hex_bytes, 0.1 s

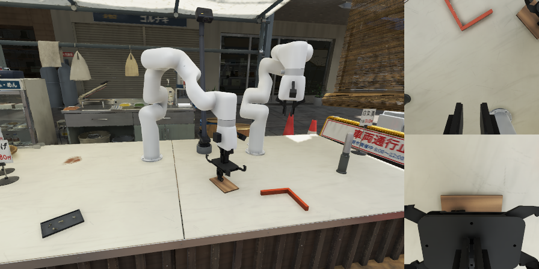R 107 356 825, 1 100 0, 47 0 -88, 5. L 389 151 892, 0 100 0, -94 0 33, 20. Camera 491, 0 29 96, 100 -2 0

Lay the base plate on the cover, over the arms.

803802810800800800FF1800800800800800800C67
